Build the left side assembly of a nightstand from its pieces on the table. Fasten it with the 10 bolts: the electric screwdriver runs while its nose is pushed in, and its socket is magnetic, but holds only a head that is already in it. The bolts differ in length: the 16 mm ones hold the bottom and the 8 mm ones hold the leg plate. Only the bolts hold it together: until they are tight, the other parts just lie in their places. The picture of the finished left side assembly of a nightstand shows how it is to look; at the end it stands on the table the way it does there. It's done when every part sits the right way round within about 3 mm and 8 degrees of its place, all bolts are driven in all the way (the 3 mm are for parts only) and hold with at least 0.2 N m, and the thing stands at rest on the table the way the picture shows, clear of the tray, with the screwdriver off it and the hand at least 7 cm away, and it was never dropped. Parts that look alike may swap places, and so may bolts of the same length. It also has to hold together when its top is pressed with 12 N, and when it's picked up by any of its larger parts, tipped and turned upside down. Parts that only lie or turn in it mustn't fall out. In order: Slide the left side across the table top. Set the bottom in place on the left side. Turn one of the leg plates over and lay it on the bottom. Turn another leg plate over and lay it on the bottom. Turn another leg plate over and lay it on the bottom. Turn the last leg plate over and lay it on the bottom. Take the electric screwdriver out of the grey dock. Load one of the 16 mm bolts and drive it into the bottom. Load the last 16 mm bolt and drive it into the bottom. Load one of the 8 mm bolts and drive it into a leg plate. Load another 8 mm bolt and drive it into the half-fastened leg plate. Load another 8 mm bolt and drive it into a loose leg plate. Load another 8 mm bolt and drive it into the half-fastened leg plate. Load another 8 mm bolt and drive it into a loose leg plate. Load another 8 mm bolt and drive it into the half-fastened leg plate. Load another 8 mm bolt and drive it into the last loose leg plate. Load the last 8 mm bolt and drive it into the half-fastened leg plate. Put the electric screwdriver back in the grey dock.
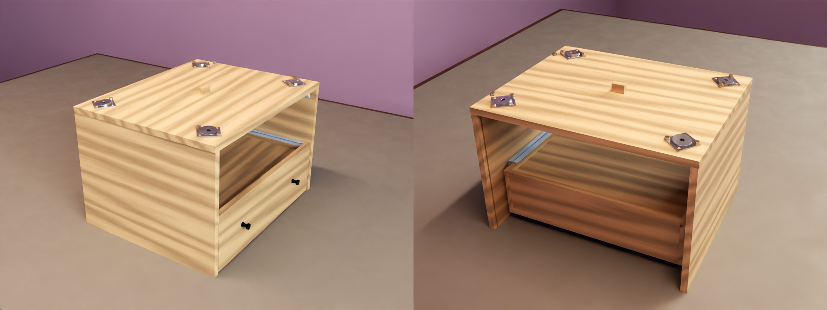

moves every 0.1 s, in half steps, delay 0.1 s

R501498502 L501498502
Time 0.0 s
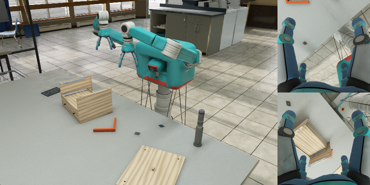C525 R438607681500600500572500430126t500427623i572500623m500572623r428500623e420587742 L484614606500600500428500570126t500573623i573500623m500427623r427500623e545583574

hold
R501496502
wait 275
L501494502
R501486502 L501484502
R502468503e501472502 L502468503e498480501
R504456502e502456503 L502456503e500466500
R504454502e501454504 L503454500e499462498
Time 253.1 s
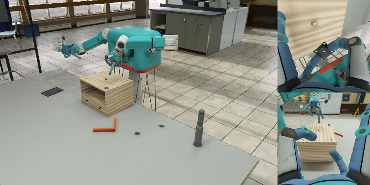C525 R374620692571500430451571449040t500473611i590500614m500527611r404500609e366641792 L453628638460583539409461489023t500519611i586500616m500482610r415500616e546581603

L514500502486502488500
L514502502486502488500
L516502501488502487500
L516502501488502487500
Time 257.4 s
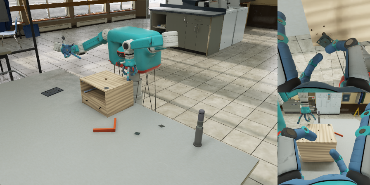C525 R374620692571500430451571449040t500473611i590500614m500527611r404500609e365641792 L484647638500600500401500512012t500513610i586500616m500488609r415500616e546577604

hold
Lt500499500
hold
Lm500501500
hold
hold
Lt500499500
hold
Lm500501500
hold
hold
hold
Lt500499500
hold
hold
Lm500501500
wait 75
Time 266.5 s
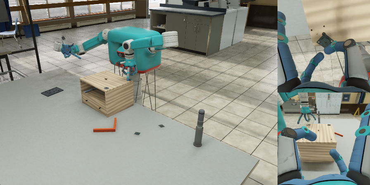C525 R374620692571500430451571449040t500473611i590500614m500527611r404500609e365641792 L484647638500600500401500512005t500510610i586500616m500491609r414500616e546577604

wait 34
Lt500499500i501500500m500501500r499500499
Lt500497498i500500501m500505497r499500500
L501494502t500494496i497500502m500509494r503500502
Lt500494497i495500503r506500503
Li497500502m500505497r505500503
L500496500500506500500t500499500i501500499m500501499r499500500
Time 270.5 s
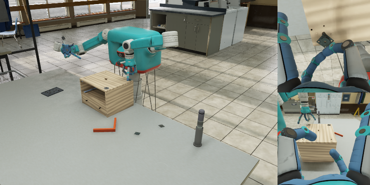C525 R374620692571500430451571449040t500473611i590500614m500527611r404500609e365641792 L484647638500600500401500512000t500506608i583500618m500496606r418500618e546577604

L500496500500514500500t500502502i508500495m500497502r491500495
L500496500500532500500t500514504i511500492m500485504r489500492
L500498500500554500500t500508503i510500492m500491504r492500494
L500500500500576500500t500510501i505500496m500488503
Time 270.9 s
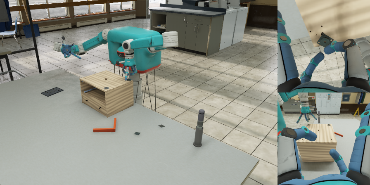C525 R374620692571500430451571449040t500473611i590500614m500527611r404500609e365641792 L483647638500600500405500530011t500513611i592500612m500489609r410500614e546577604

L500504500500592500500t500502500m500496501r496500497
L500504500500600500500t500508500i503500497m500491500e499504498
L500506500500602500500t500502500i503500497m500498500r497500497
L500504500500594500500t500507500m500492500r497500497
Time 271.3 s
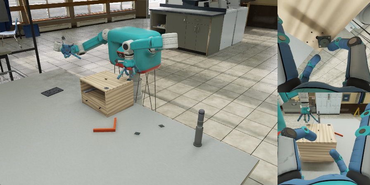C525 R374620692571500430451571449040t500473611i590500614m500527611r404500609e365641792 L483648637500600500445500584027t500521611i594500611m500480611r406500611e545579603

L500504500500584500500
L500502500500562500500
R501498502 L500500500500540500500
L500498500500520500500e500494500
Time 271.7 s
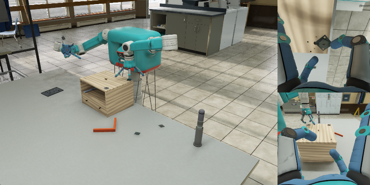C525 R374620692571500430451571449040t500473611i590500614m500527611r404500609e365641792 L483650637500600500497500600038t500526611i594500611m500474611r404500608e545581603

hold
hold
L501498502500500500500
hold
hold
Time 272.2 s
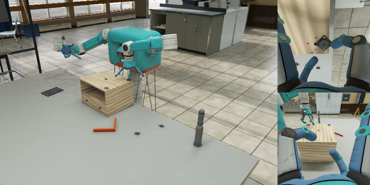C525 R374620692571500430451571449040t500473611i590500614m500527611r404500609e365641792 L483650637500600500503500600039t500526611i594500611m500474611r404500608e545580603

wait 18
Lt500498500m500502500
L501494502t500497499i502500498m500503499r501500501
L500494503t500494498i501500499m500507497r503500503
L499492506t500490495i499500501m500514492r505500504
L498490507t500485491i497500502m500521486r505500504
L499490506t500486491i496500503m500520486r505500504
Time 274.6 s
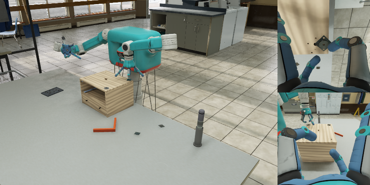C525 R374620692571500430451571449040t500473611i590500614m500527611r404500609e365641792 L483649638500600500503500600020t500517608i592500612m500484606r407500611e544580603

Lt500489495i495500504m500514493r505500504
Lt500494501i494500504m500506502r505500504
Lt500509508i507500494m500488510r493500495
Lt500510507m500487510r492500494
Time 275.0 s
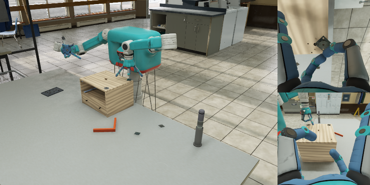C525 R374620692571500430451571449040t500473611i590500614m500527611r404500609e365641792 L483648638500600500503500600000t500507605i586500617m500496602r412500615e544580603

Li508500493m500488508
L501502502i504500496r497500497
L501508502m500497502r499500499
L501514502r498500498
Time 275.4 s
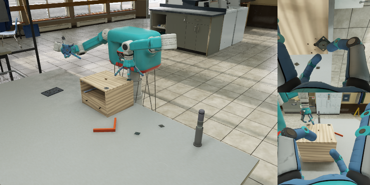C525 R374620692571500430451571449040t500473611i590500614m500527611r404500609e365641792 L482649638500600500503500600019t500517611i595500609m500484610r405500610e544580603

L501518502i501500500r497500497
L500518500
L500512500
L501508502r498500498
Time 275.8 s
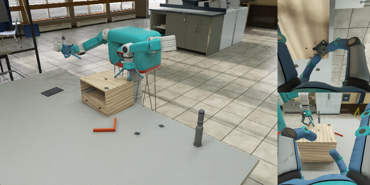C525 R374620692571500430451571449040t500473611i590500614m500527611r404500609e365641792 L482653638500600500503500600021t500517611i597500608m500483611r406500610e543582602

hold
L501500502
Lr498500498
hold
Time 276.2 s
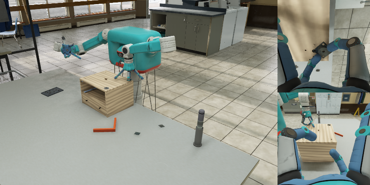C525 R374620692571500430451571449040t500473611i590500614m500527611r404500609e365641792 L482655638500600500503500600021t500517611i596500609m500483611r406500611e542583601

hold
Lr498500498
hold
hold
Lr498500498
hold
Lr498500498
Lr498500498
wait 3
Lr496500497
Le505520496
hold
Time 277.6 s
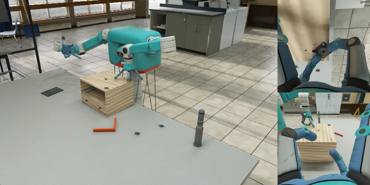C525 R374620692571500430451571449040t500473611i590500614m500527611r404500609e365641792 L482654638500600500503500600021t500517611i596500609m500483611r409500613e542583601

Lr497500497
Lr497500497
L501498502r497500497
hold
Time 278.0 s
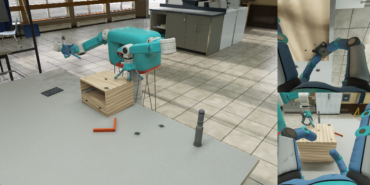C525 R374620692571500430451571449040t500473611i590500614m500527611r404500609e365642792 L482655638500600500503500600021t500517611i596500609m500483611r407500612e543586601

hold
hold
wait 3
Le502518496
hold
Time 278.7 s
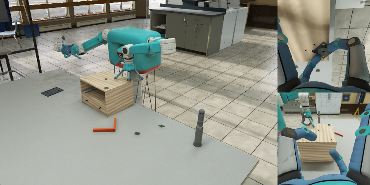C525 R374620692571500430451571449040t500473611i590500614m500527611r404500609e365642792 L482655638500600500503500600021t500517611i596500609m500483611r407500611e543586601

hold
hold
L501498502
hold
hold
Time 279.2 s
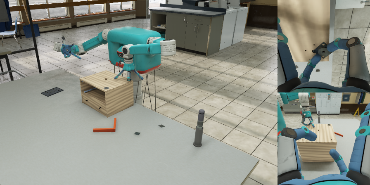C525 R374620692571500430451571449040t500473611i590500614m500527611r404500609e365642792 L482655638500600500503500600021t500517611i596500609m500483611r407500611e543588601

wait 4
Le502520496
hold
hold
hold
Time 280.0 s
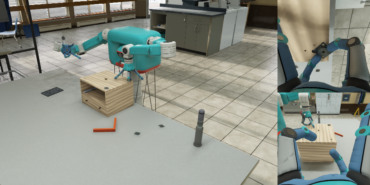C525 R374620692571500430451571449040t500473611i590500614m500527611r404500609e365641792 L483655638500600500503500600021t500517611i596500609m500483611r407500611e543591600

L500498503
hold
hold
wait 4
Lt500500501e503518498
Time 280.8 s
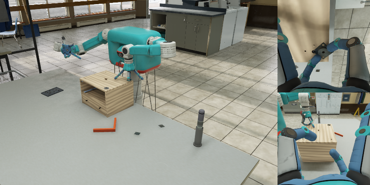C525 R374620692571500430451571449040t500473611i590500614m500527611r404500609e365641792 L482655638500600500503500600021t500517611i596500609m500483611r407500611e543591600

Lt500498501m500502501
Lt500499500m500502500r497500497
Lt500499499i498500502m500503499r499500499
Lt500498499i496500503m500504498r501500500
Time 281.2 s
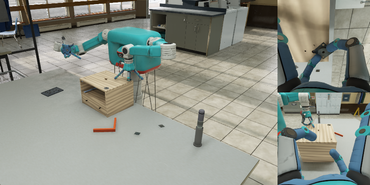C525 R374620692571500430451571449040t500473611i590500614m500527611r404500609e365642792 L482655638500600500503500600019t500516611i596500609m500484611r407500611e543593600

Li496500503r501500501
Li497500502
Li495500504r499500499
hold
Li495500504
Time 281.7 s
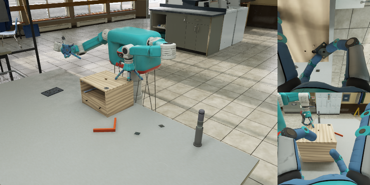C525 R374620692571500430451571449040t500473611i590500614m500527611r404500609e365642792 L482655638500600500503500600017t500515611i591500612m500485611r409500613e543593600

Li497500502r502500501
Li498500501r503500502
L502496499t500498499r504500502
L502490499i496500502r503500502
L501484502i496500503
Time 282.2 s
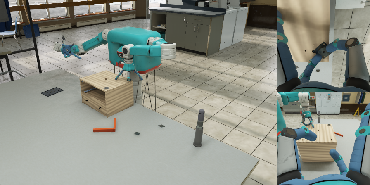C525 R374620692571500430451571449040t500473611i590500614m500527611r404500609e365642792 L482655638500600500503500600017t500515611i590500613m500485611r412500615e543593600

L501482502
L500484500
L500488500
hold
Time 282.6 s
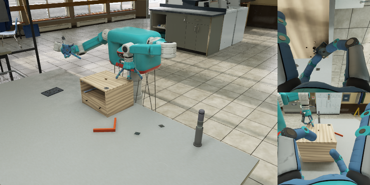C525 R374620692571500430451571449040t500473611i590500614m500527611r404500609e365642792 L482652638500600500503500600017t500515611i586500616m500485611r414500616e544591600

hold
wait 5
L502494499500502500500
L501488494500504500500
L502482486500508500500
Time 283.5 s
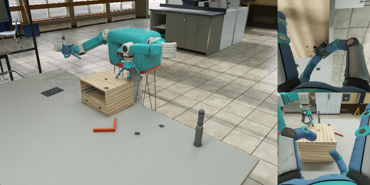C525 R374620692571500430451571449040t500473611i590500614m500527611r404500609e365642792 L482651638500600500504500600017t500515611i586500616m500485611r414500616e544591600

L502480479500510503500
L502480473500510503500
L502482473500510500500
L500486480500508500500
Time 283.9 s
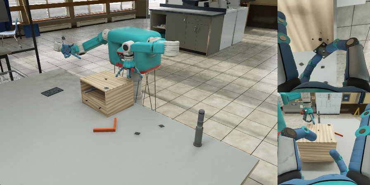C525 R374620692571500430451571449040t500473611i590500614m500527611r404500609e365642792 L483648633499600500510500599017t500515611i586500616m500485611r414500616e548589601

L500492487500506500500
L502496493
L502496499
hold
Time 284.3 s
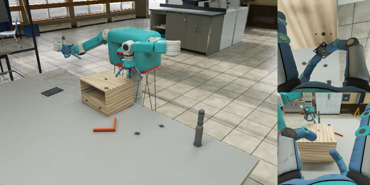C525 R374620692571500430451571449040t500473611i590500614m500527611r404500609e365642792 L483647630499600500515500599017t500515611i586500616m500485611r414500616e550589602

hold
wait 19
L500500503
L496504505
L494508509
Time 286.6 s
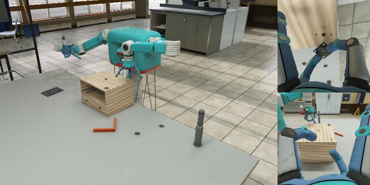C525 R374620692571500430451571449040t500473611i590500614m500527611r404500609e365642792 L482647630499600500515500599017t500515611i586500616m500485611r414500616e549589602

L492512513
L490516517
L490518517
L492516513
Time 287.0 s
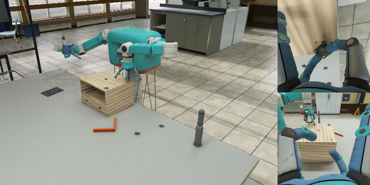C525 R374620692571500430451571449040t500473611i590500614m500527611r404500609e365642792 L480651633499600500515500599017t500515611i586500616m500485611r414500616e546591600

L495512506
L498508504m500502499
L500506503
L501502502
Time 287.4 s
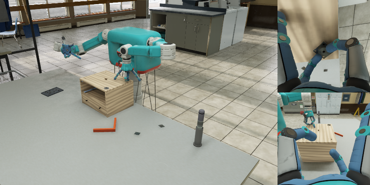C525 R374620692571500430451571449040t500473611i590500614m500527611r404500609e365642792 L479654634499600500515500599017t500515611i586500616m500485611r414500616e543593600

L503500500
hold
hold
L500498500499500498500
hold
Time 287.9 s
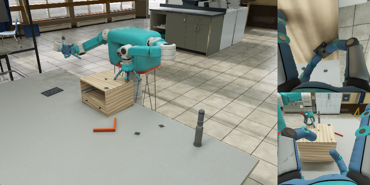C525 R374620692571500430451571449040t500473611i590500614m500527611r404500609e365642792 L479655634499600500515500599017t500515611i587500616m500485611r414500616e543594600

hold
hold
L501498502
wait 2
Lm500503499
hold
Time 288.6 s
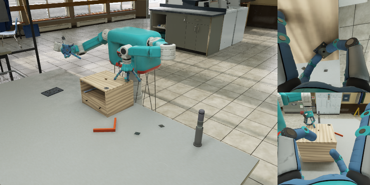C525 R374620692571500430451571449040t500473611i590500614m500527611r404500609e365642792 L479655634499600500515500599017t500515611i587500616m500485611r414500616e543594600

hold
hold
hold
hold
hold
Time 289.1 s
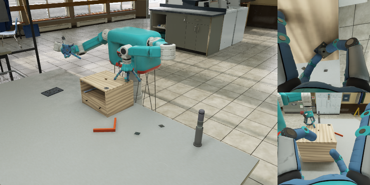C525 R374620692571500430451571449040t500473611i590500614m500527611r404500609e365642792 L479655634499600500515500599016t500515611i587500616m500485611r414500616e543594600

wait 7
L501500502
L500502500
hold
L500502500m500502499
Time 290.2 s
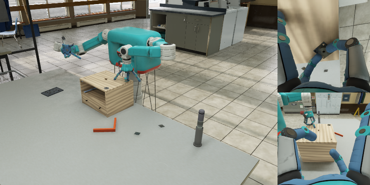C525 R374620692571500430451571449040t500473611i590500614m500527611r404500609e365642792 L479655634499600500515500599016t500515611i587500615m500485611r414500616e543594600

Lt500499500i499500500m500501500
Lt500501500i499500500m500499500
L500502500t500502500i500500501m500498500
Lt500504500i501500500m500496500
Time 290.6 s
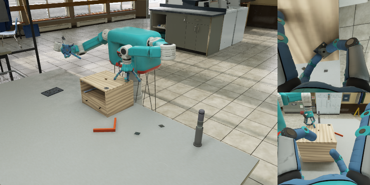C525 R374620692571500430451571449040t500473611i590500614m500527611r404500609e365642792 L479655634499600500515500599017t500515611i587500615m500485611r414500616e543594600

Li499500501
Lm500496501
Lt500502501i498500501
Lt500504501m500495501r499500499
Lt500505501i502500498m500495501r495500496
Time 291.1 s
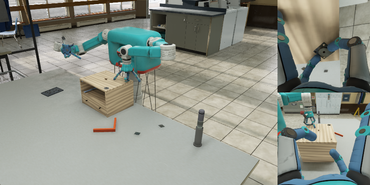C525 R374620692571500430451571449040t500473611i590500614m500527611r404500609e365642792 L479655634499600500515500599024t500519610i589500614m500481610r414500616e543594600

L501500502t500505501i504500497m500495501r492500495
Lt500501500i504500497m500499500r492500495
Lt500502500i504500497m500497500r495500496
Lt500503501i504500496m500497501r498500498
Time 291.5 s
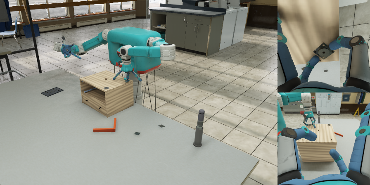C525 R374620692571500430451571449040t500473611i590500614m500527611r404500609e365642792 L479655634499600500515500599032t500523611i593500611m500478611r405500610e542594600

Lt500505501i503500498m500494501r498500498
L500496500t500505501r498500498
Lm500495501r498500498
L501496502m500496501r498500498
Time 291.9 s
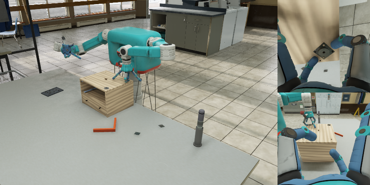C525 R374620692571500430451571449040t500473611i590500614m500527611r404500609e365642792 L479655634500600500515500599040t500527611i597500608m500474611r407500611e542594600

L501494502r498500498
Lr498500498
Lt500498500m500501500
Lm500503500r498500498
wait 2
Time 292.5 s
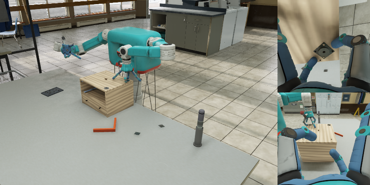C525 R374620692571500430451571449040t500473611i590500614m500527611r404500609e365642792 L479655634500600500515500599041t500527611i596500608m500472612r410500613e542594600

hold
Lr496500497
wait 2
Lr497500497
Lr497500497
